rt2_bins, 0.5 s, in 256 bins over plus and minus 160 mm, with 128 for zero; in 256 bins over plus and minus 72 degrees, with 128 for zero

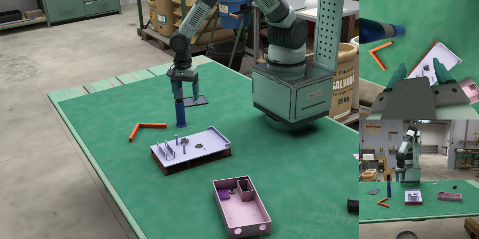R 408 -128 189, -3 -2 -100, -67 74 1, 72. Camera 1069 1182 854, -38 -80 -46, -88 46 -8

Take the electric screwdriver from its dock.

0 114 66 177 129 125 175 61
